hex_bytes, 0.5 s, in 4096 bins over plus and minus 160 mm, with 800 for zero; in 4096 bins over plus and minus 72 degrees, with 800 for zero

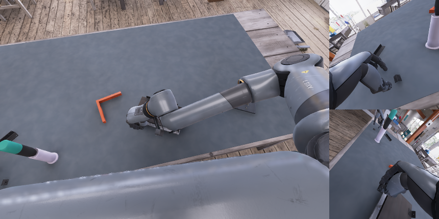R -108 614 235, 0 100 0, -99 0 11, 0, tips 17 40 123, 24 54 124, 6 53 124, -14 42 56. L -686 650 19, 18 98 2, 29 -3 -96, 21, tips 17 -20 124, 26 -72 125, 6 -44 75, -13 -40 67. Base. Camera 696, 0 89 46, 100 0 0

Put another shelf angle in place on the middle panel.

6526D765C8057FD5D7FFF800800800800800800800800800800800800800800800800800800C69800800800800800800800800800800800800800800800
